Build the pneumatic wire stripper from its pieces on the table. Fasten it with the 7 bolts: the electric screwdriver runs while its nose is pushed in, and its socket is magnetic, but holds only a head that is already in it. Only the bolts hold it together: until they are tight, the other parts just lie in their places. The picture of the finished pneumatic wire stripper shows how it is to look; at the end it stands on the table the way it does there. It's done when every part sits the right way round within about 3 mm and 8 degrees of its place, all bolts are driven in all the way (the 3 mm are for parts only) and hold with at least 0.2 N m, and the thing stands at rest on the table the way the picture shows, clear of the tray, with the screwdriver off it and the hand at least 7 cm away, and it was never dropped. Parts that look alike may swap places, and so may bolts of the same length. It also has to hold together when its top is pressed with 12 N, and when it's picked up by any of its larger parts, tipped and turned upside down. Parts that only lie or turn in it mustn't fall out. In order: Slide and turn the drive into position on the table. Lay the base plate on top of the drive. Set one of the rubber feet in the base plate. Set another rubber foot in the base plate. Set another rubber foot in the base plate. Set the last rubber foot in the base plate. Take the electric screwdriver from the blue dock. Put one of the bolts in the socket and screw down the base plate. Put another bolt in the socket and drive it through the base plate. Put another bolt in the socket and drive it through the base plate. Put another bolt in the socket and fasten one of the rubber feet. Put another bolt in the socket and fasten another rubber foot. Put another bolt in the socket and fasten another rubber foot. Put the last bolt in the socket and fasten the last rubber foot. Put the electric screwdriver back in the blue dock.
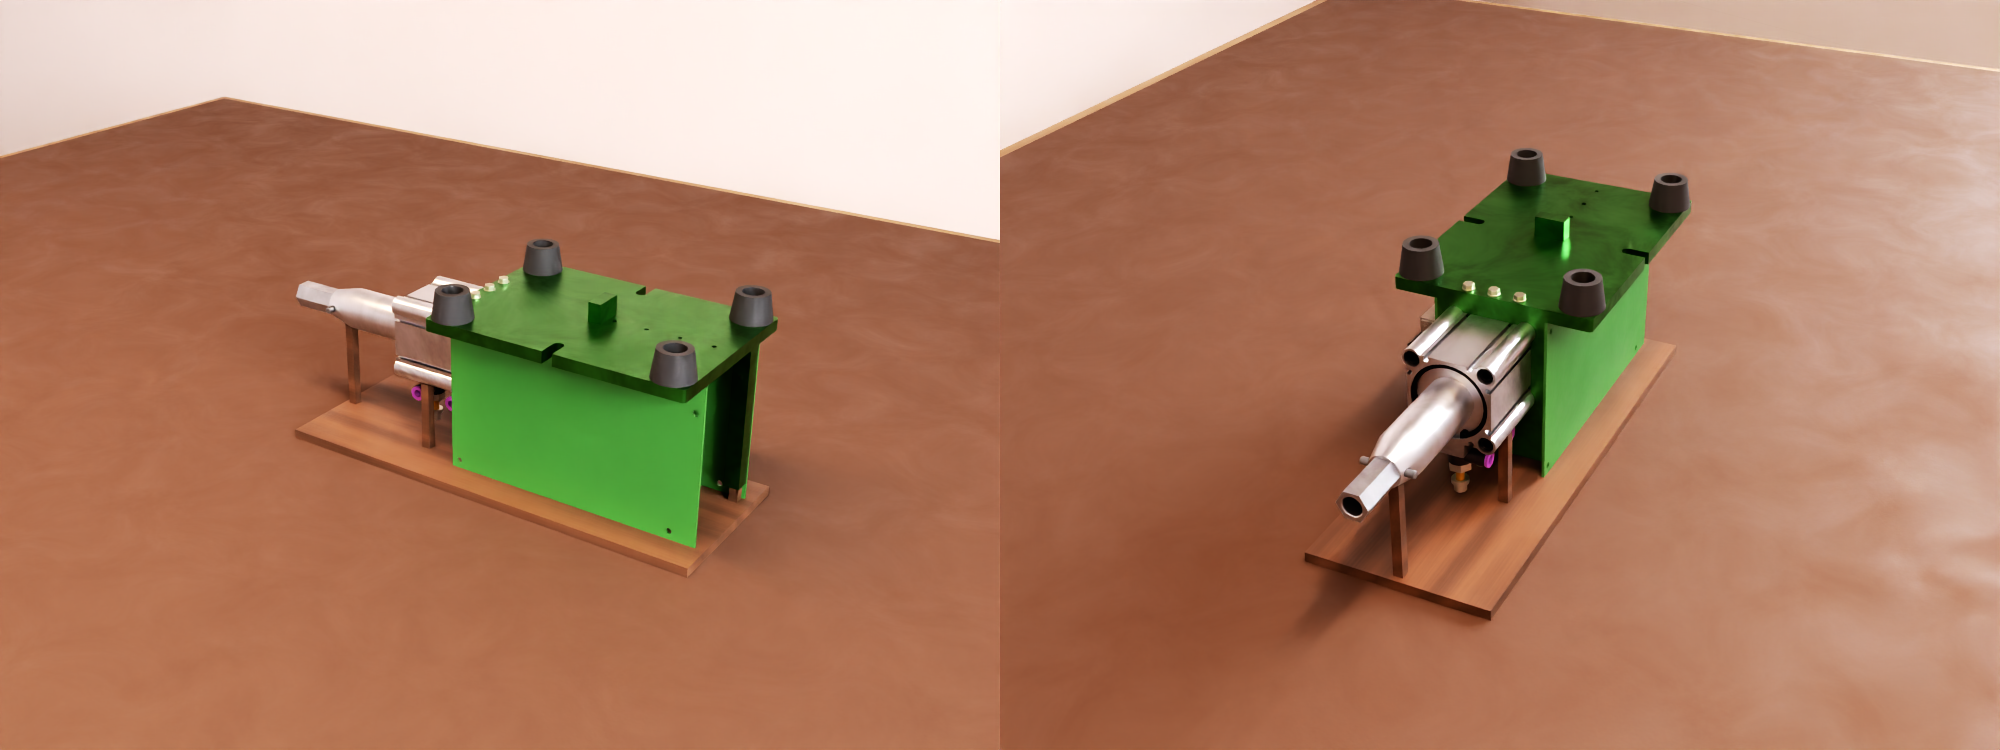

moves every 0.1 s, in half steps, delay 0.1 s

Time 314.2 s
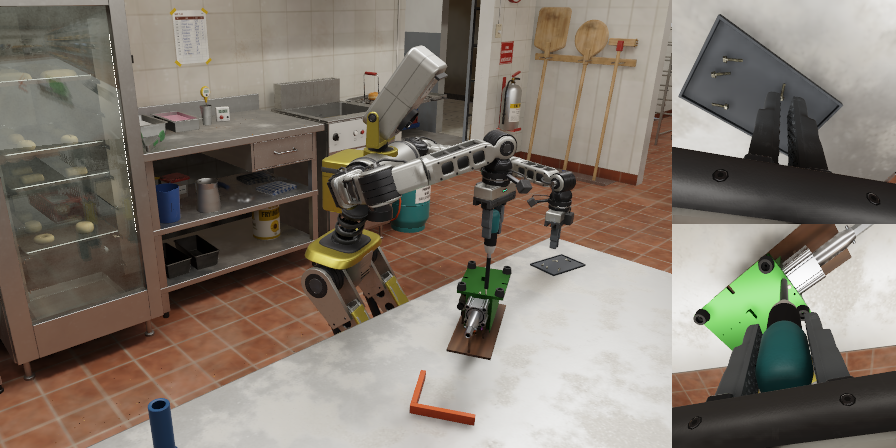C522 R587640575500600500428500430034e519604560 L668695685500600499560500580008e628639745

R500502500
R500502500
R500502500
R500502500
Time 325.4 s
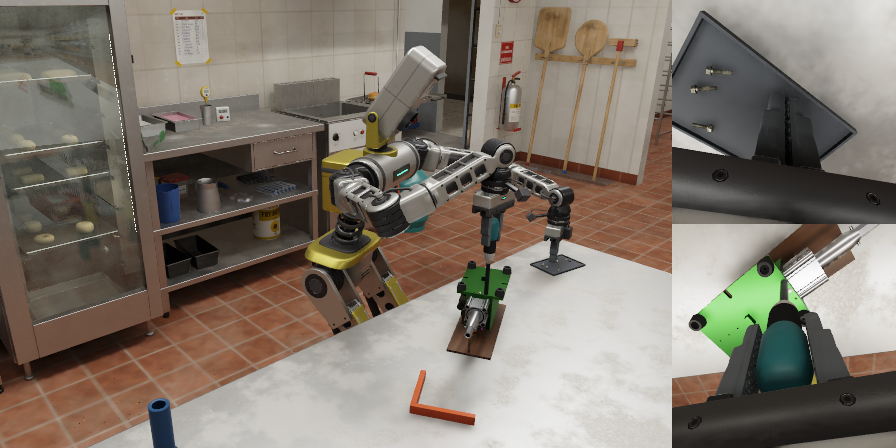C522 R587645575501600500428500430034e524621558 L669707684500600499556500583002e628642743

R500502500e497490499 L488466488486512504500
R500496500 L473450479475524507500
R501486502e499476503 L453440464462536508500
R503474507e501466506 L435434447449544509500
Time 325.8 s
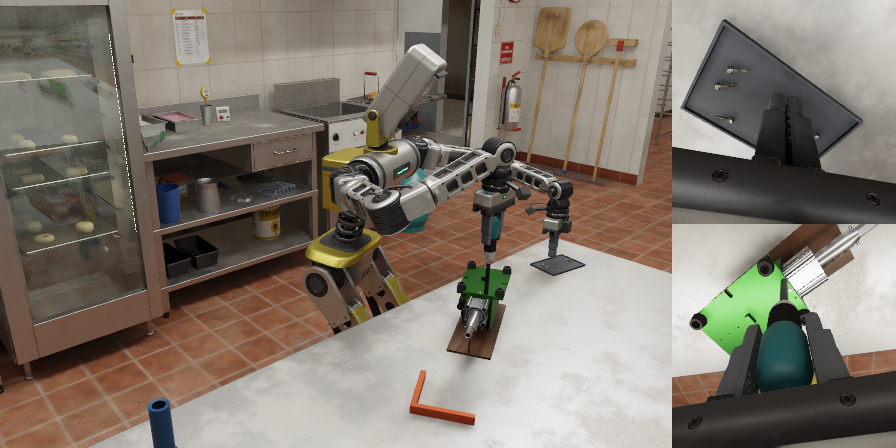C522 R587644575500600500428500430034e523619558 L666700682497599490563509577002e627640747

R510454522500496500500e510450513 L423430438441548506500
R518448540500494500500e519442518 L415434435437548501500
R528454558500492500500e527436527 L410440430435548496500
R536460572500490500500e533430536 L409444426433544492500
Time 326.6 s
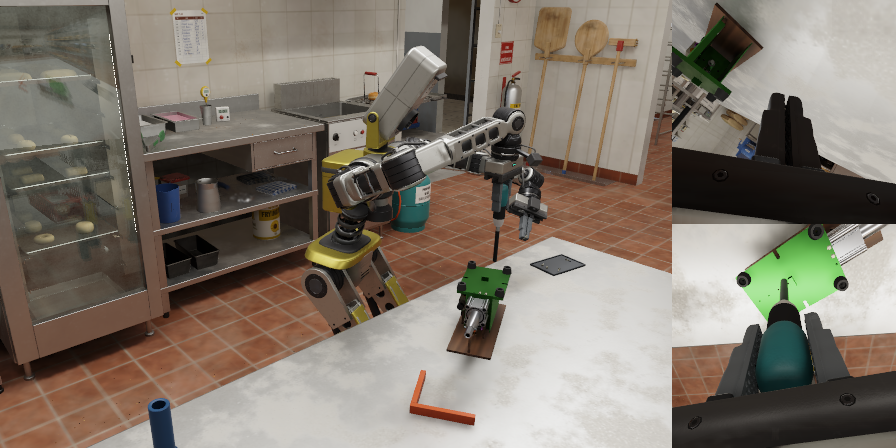C522 R597630596500600500435500424034e534596570 L632675654473559424593537496002e619646763

R542486591502490499500e556480554 L429462428429520479500
R540488592502490499500 L442472438436516478500
R539488590499490498500 L460484454450510480500
R540490585499490498500 L476494471468504486500
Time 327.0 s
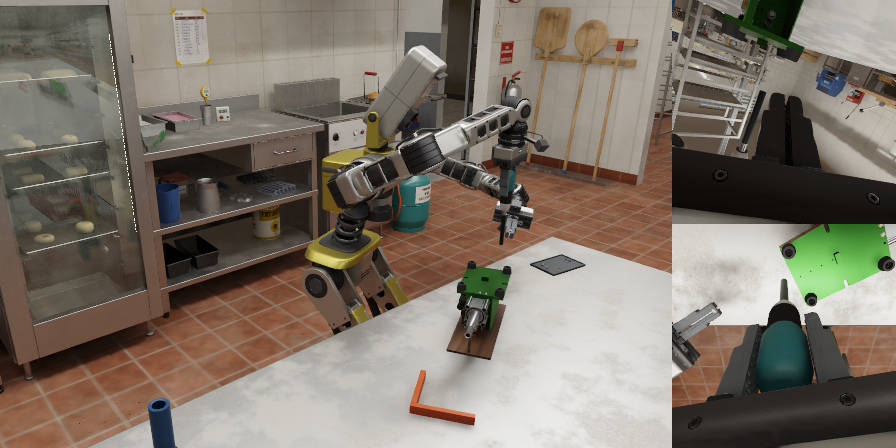C522 R606626616500600500441500419034e546591581 L617666639466521408594511468002e615660759

R535492574500490500500 L489498485482502495500
R528494560500492500500
R519496539500494500500 L500502500500500500500
R510498524
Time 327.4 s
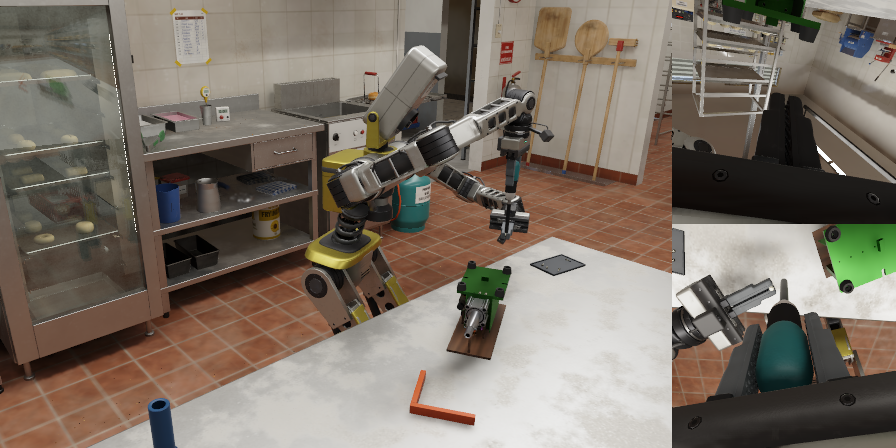C522 R614625632500600499447499415034e556590594 L614665635465508407594500465002e612668755

R504498509502498499500
hold
R500498500
hold
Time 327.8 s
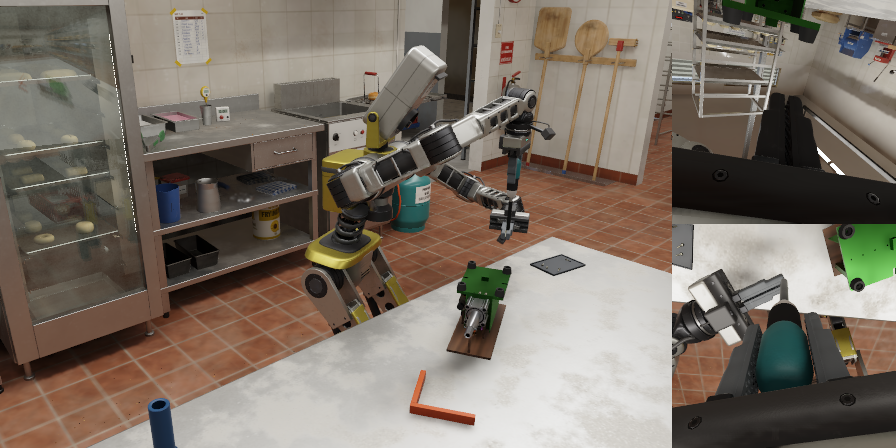C522 R615624635500600500449500414034e557590597 L614665635465508407594501465002e612667756

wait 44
R498500501
R495502502
R493506505
R495510504 L500498500
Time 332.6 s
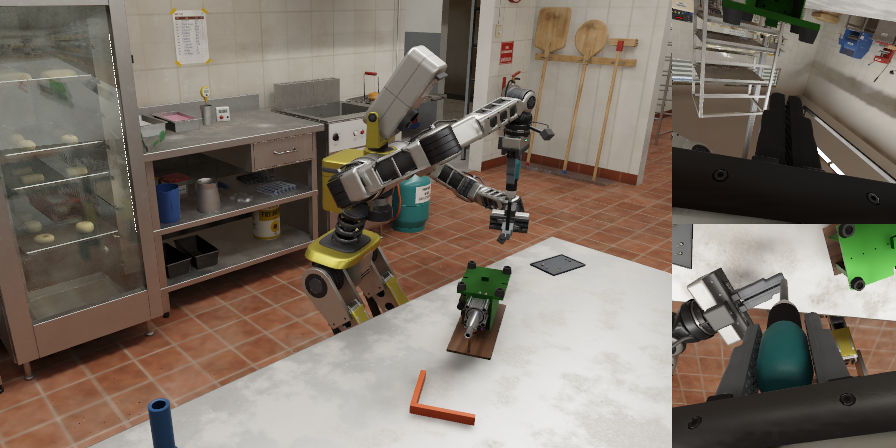C522 R614625635500600500448500414034e557590597 L614665635465508407594501465002e612667756

R498514501
R499516498
R500516500
R500512500 L500494500497500499500
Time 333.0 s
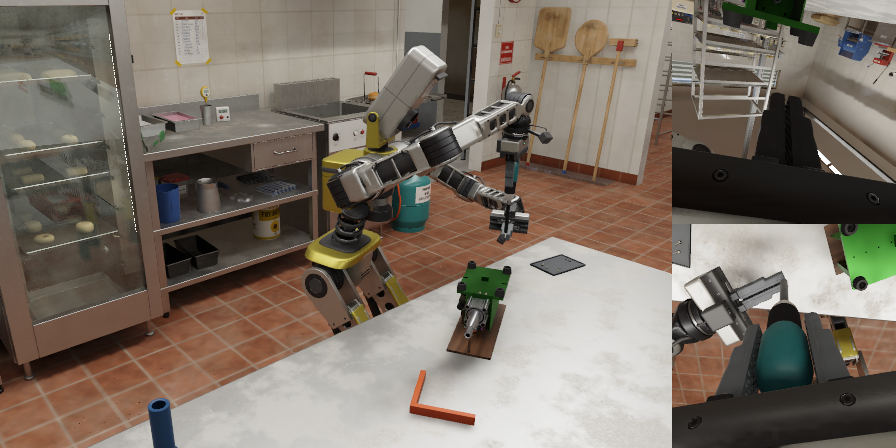C522 R614627636500600500449500414034e557591595 L614666635465509407594501465002e612667756

R500510500
R500510500
L499494498498500501505
hold
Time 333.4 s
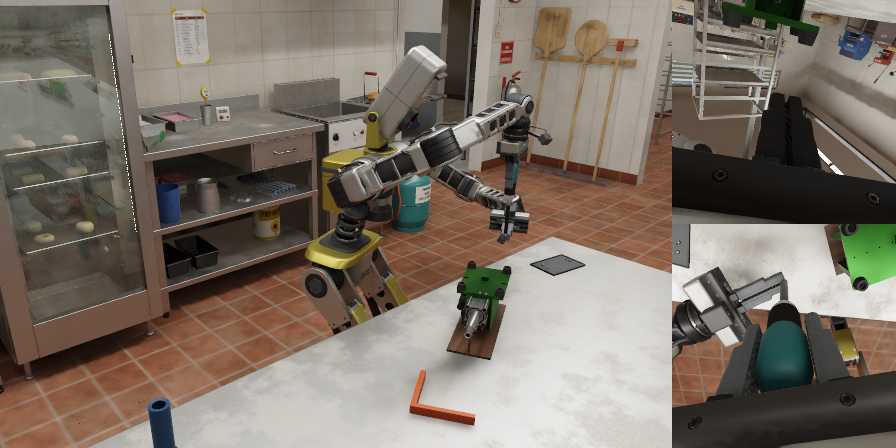C522 R614628636500600500449500414034e557591595 L614666636465509407594500465002e612667756

R501504502
R501500502 L500496500498500501505
R501498502
R501500502
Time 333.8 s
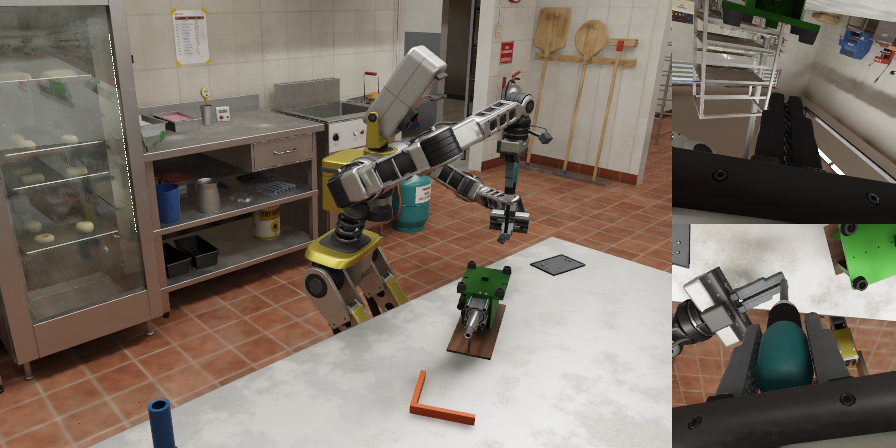C522 R614627636500600500448500414034e557591596 L614666635465509407594500465003e612667755

hold
hold
hold
Re516534493
hold
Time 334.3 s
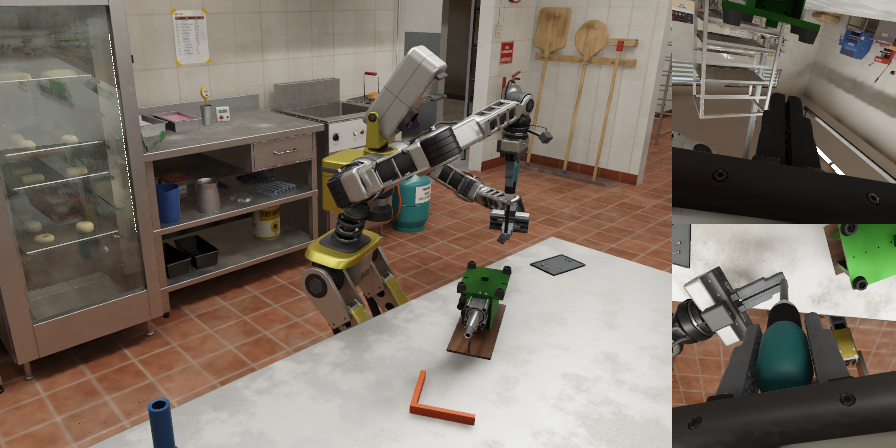C522 R614627636500600500449500414034e557591596 L614665635465509407594500465002e612667755

hold
R500502500500500500500
hold
hold
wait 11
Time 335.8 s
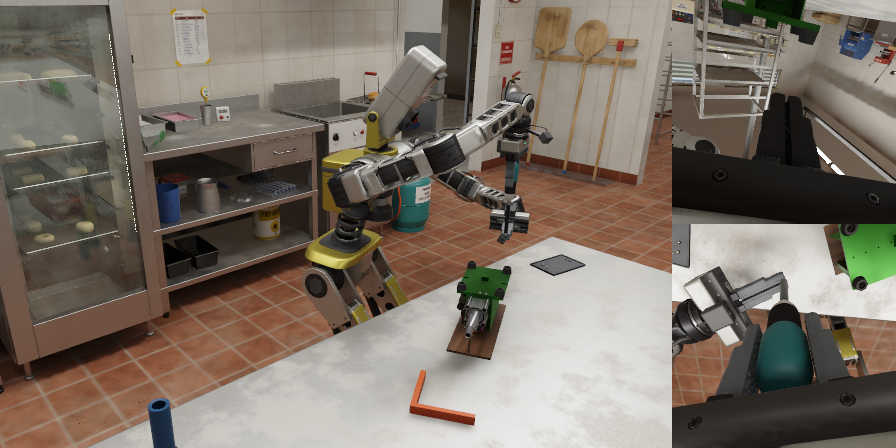C522 R614627636500600500449500414034e559595595 L614666635465509407594500465002e612667755

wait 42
R500500500e494492501 L500498500500500500516
hold
hold
hold
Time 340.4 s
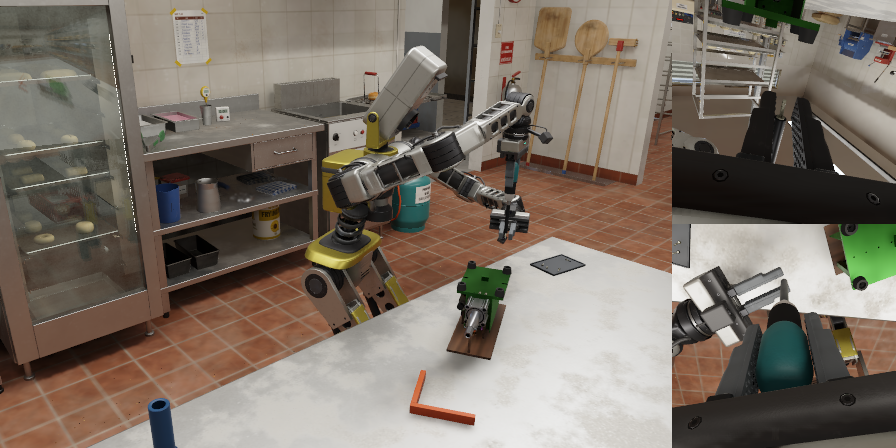C522 R614627636500600500449500414034e559594595 L614665635465509407594500465018e612667755

L501502502
L502500510
L507500521
L517500538505500498500
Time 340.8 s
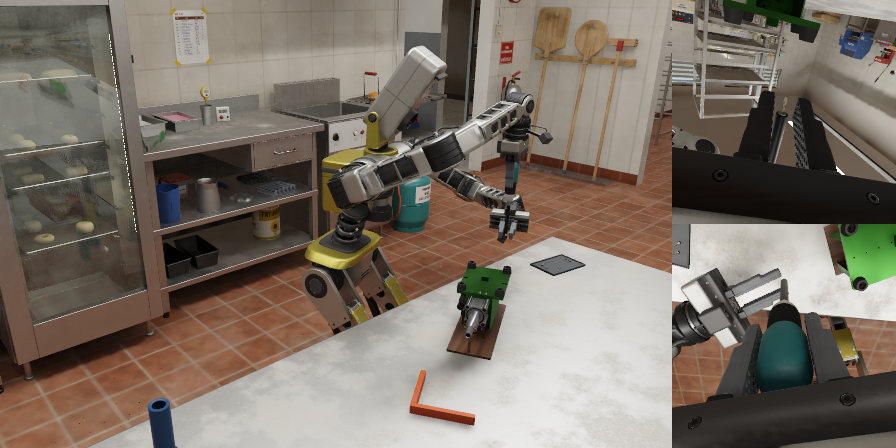C522 R614628636500600500449500414034e559594595 L614665637465509407594500465018e612667756

R497498497e492488497 L528502553513500494500
R491498484500498500500e482482488 L542512567527500486500
R483498470500496500500 L556522574543502479496
R472502456500494500500 L569536572560504472500
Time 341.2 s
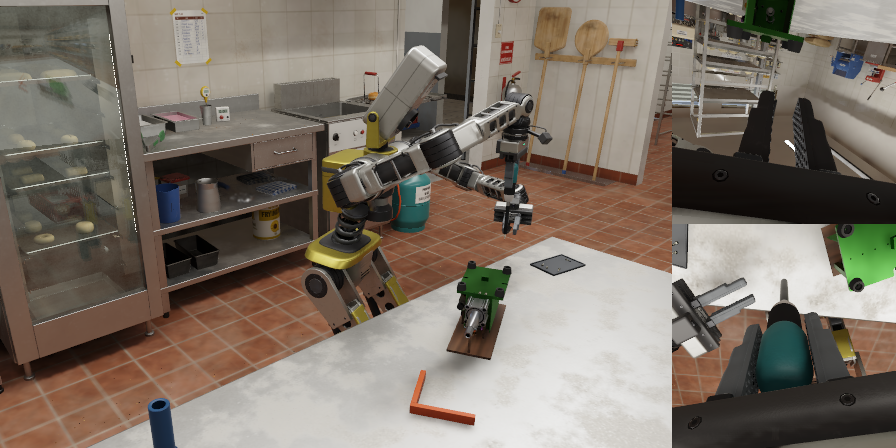C522 R613627634500600500449500414034e557592594 L621667649466525409593498465015e611660764

R464502444500494500500 L581546569569504468496
R460504434500492500500 L587552564572504466500
R459506431500492500500e452506445 L589554564572504466500
R461506430501492502500e443494451 L588562562575506467500
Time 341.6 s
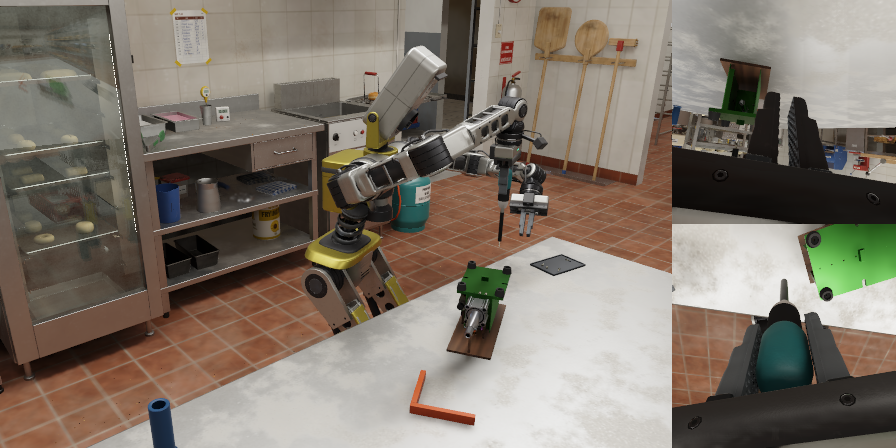C522 R605629622501600500454500411034e549593583 L639677664475571435592495460009e617647764

R461504430501492502500 L587566560573506468500
R461502430500492500500e445504459 L574564550570508469500
R459504431498492501500 L558558538563508475500
R460504433498492501500 L536542522547506482500
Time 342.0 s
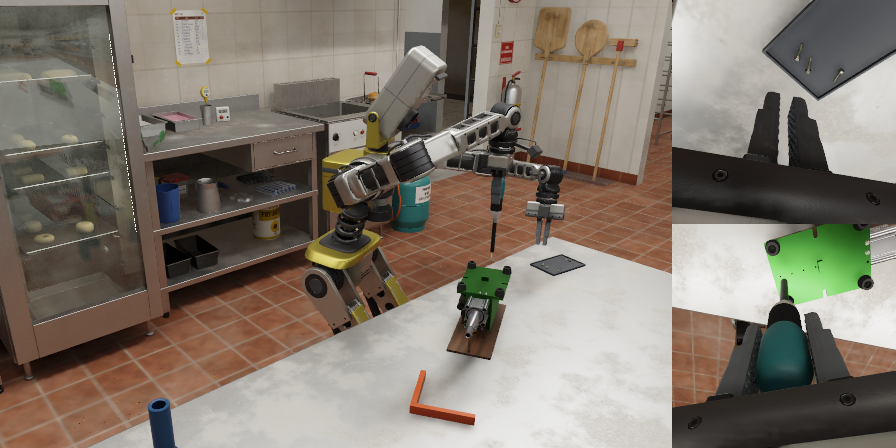C522 R597630606500600500459500409034e537594573 L656690676492598481589498454009e625643751

R462508434500492500500 L517526510529504487500
R462512434500492500500 L506514504515502494500
R464516433500492500500e450518470
R467516436500492500500
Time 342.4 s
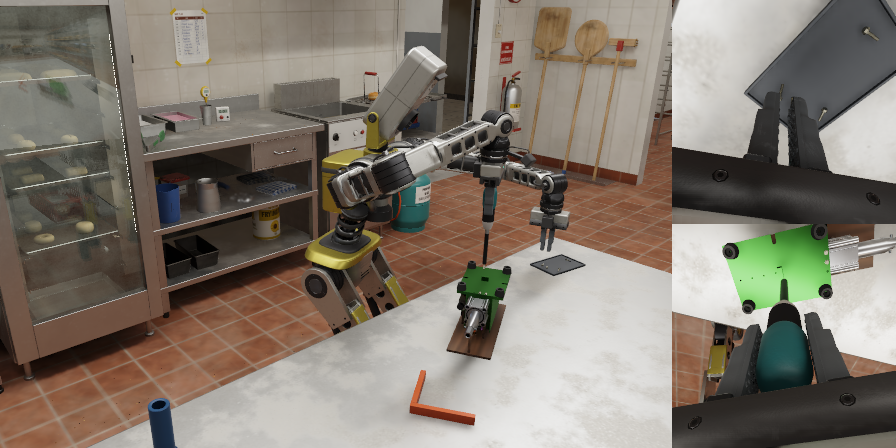C522 R588632592500600500465500406034e526598565 L660695678500600500588500452009e628643743

R469516444500492500500
R475516454498492501500
R483516466499494503500
R489514479501496502500
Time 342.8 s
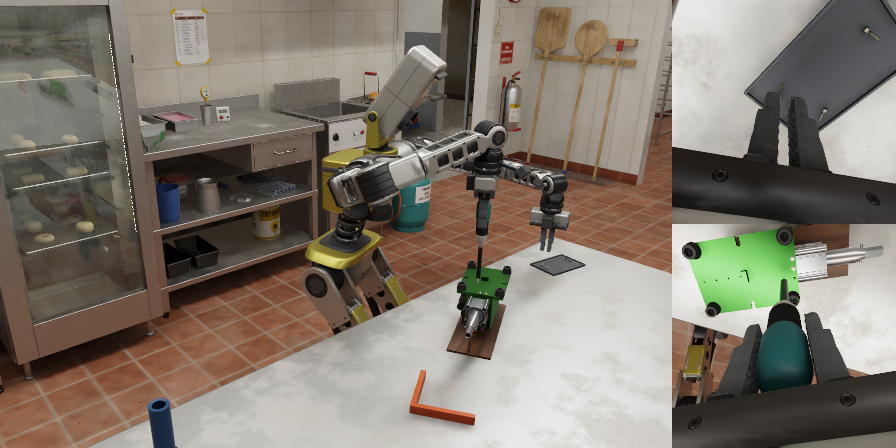C522 R582636580500600500471500404034e517602560 L660695678500600500588500452009e628643743

R493510488500496500500
hold
R499500498
hold
R500498500
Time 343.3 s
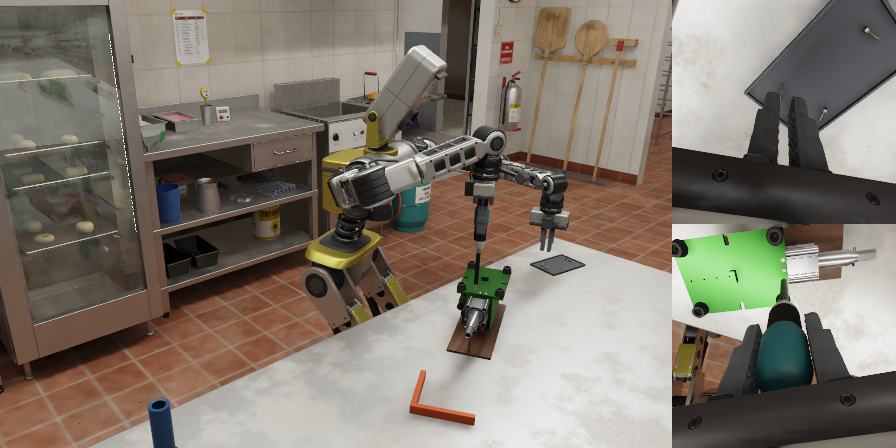C522 R581638578500600500473500404034e515604559 L660695678500600500588500452009e628643743

hold
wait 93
R497502499
R496504500
R496506500
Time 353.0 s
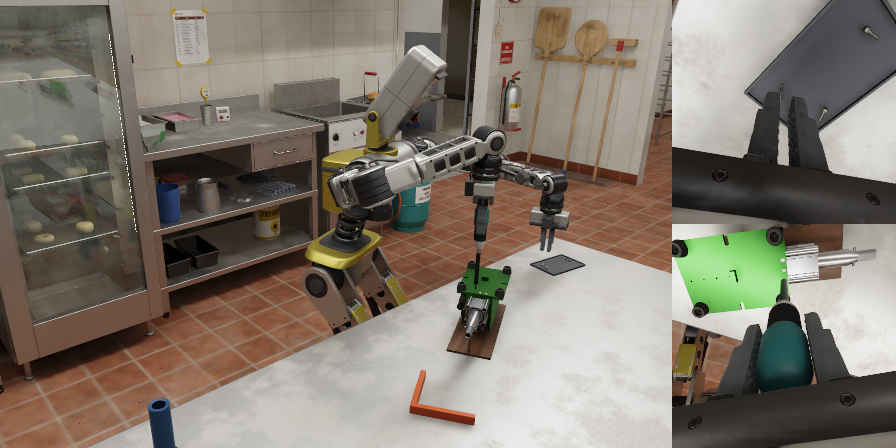C522 R581638578500600500473500404034e515604559 L660695678500600500588500452009e628643743

R498506501
R500506500
hold
R500502500
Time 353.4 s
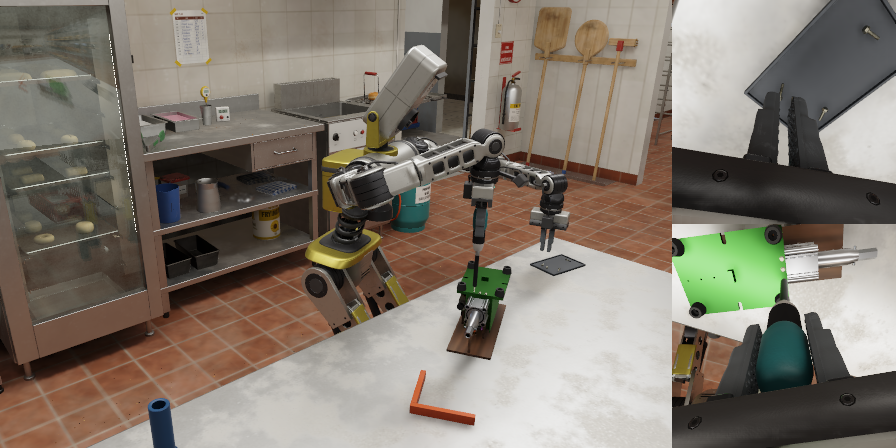C522 R580640578500600500473500404034e514605559 L660695678500600500588500452009e628643743

R500502500
R500502500
R500502500
R500502500
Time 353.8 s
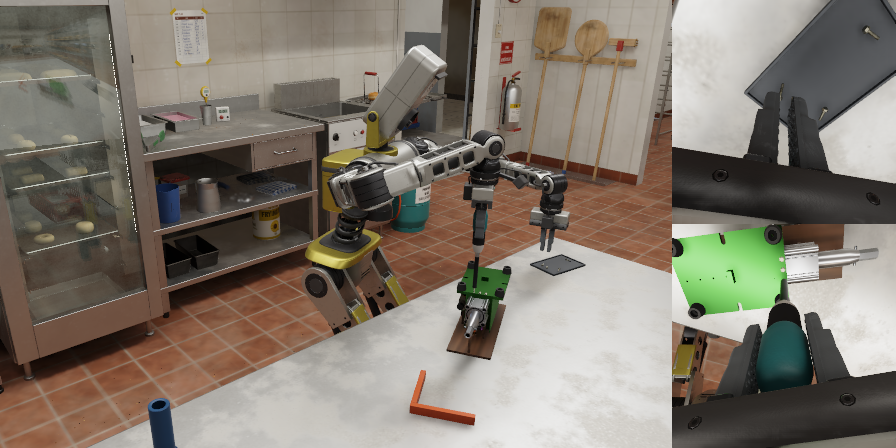C522 R580641578500600500473500404034e514606559 L660695678500600500588500452009e628643743

R500502500
R500502500
R500502500
R500502500
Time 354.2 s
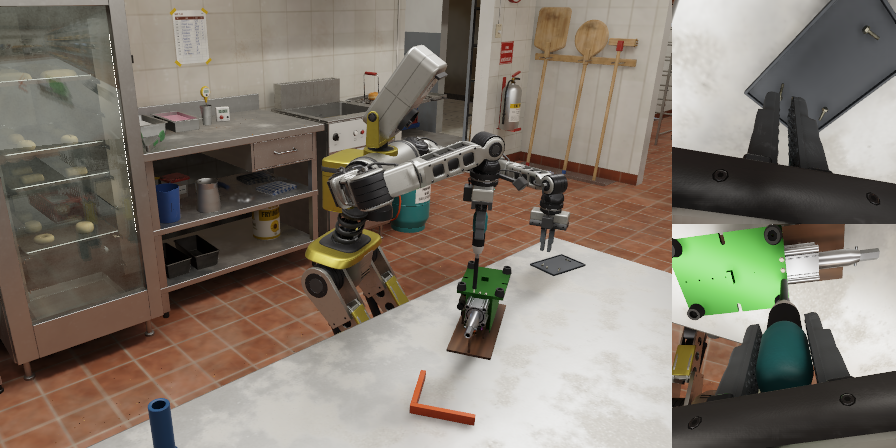C522 R580642578500600500473500404034e514606558 L660695678500600500588500452009e628643743

R500502500
R500502500
R500502500
R500502500
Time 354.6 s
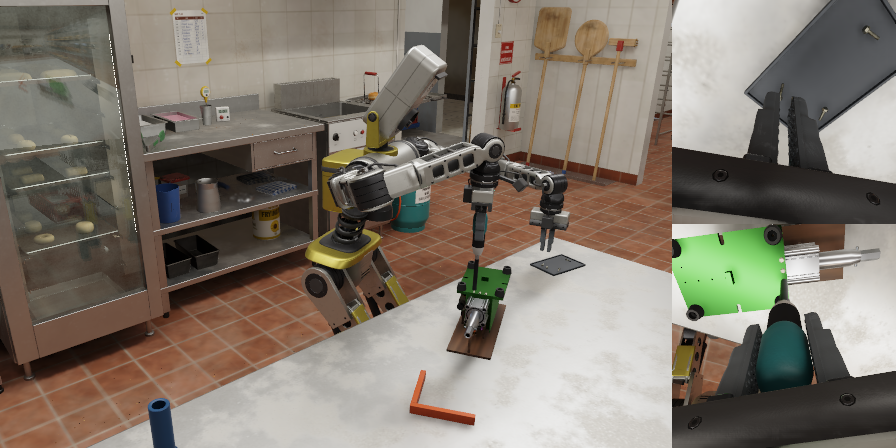C522 R580642578500600500473500404034e514606558 L660695678500600500588500452009e628643743

R500502500
hold
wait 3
Re528580490
hold
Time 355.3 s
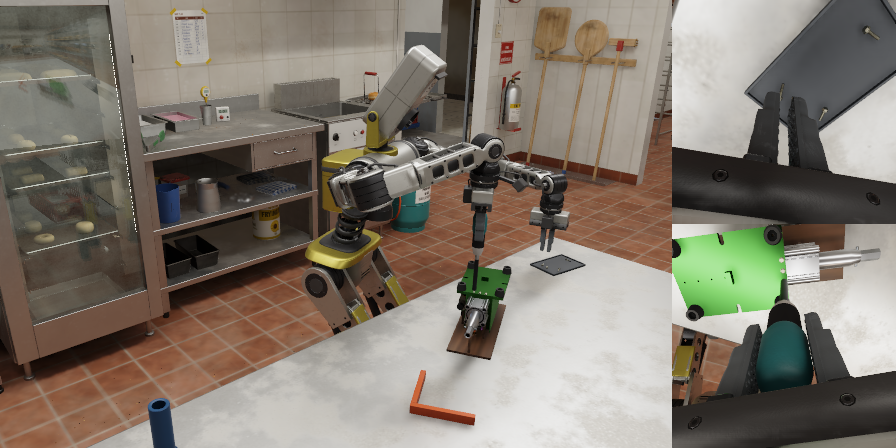C522 R580643578500600500473499404034e514606558 L660695678500600499588500452009e628643743

hold
hold
hold
hold
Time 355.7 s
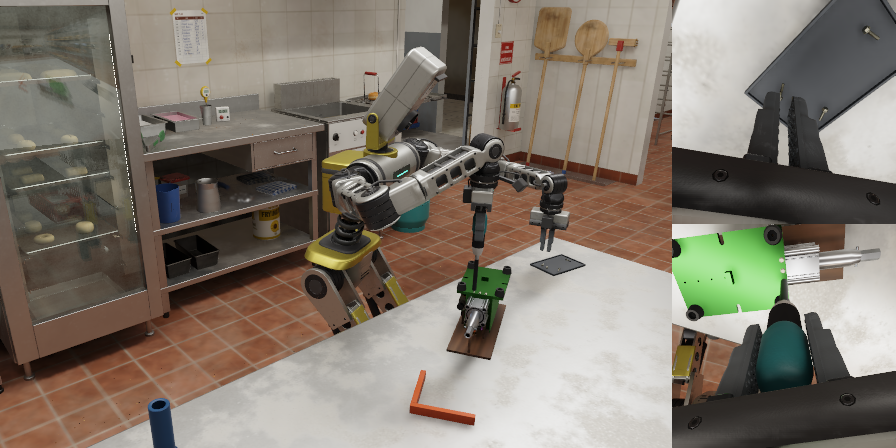C522 R580643578500600500473500404034e518616557 L660695678500600499588500452009e628644743

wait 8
R500504500
R500506500
R500508500
R500508500
R500508500
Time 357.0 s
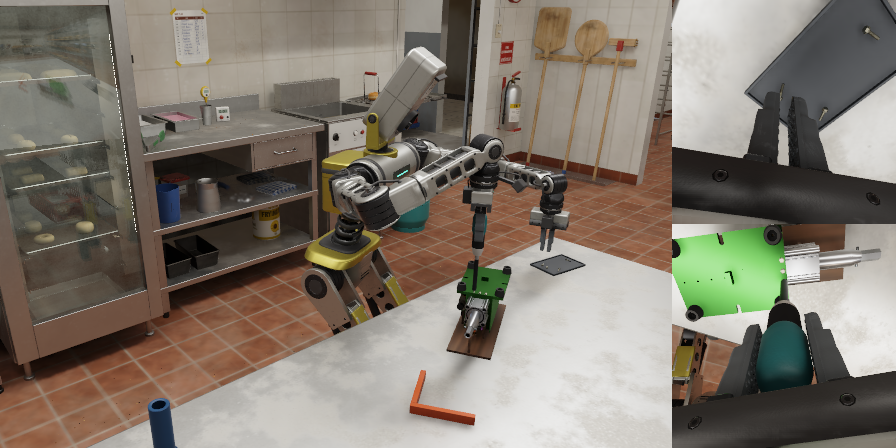C522 R580643578500600500473500404034e517616557 L660695678500600499588500452009e628644743

R502508499
R502510499
hold
hold
